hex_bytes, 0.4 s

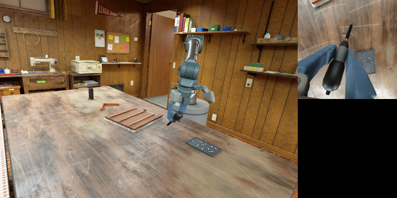R 166 320 773, -7 99 13, 97 3 24, 31. Base. Camera 1213, 2 28 96, 100 -7 0

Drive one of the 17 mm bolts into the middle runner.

7F8805801800800800C3180ACBB805
